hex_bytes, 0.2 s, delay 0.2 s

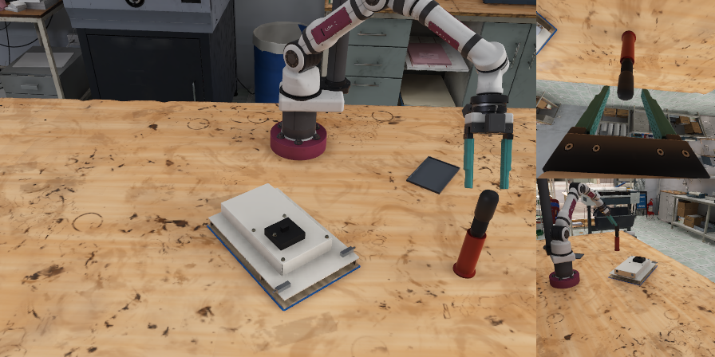R 438 592 788, -2 82 -58, 100 0 -3, 58. Camera 815, 0 60 80, 100 0 0

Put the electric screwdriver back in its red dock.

done
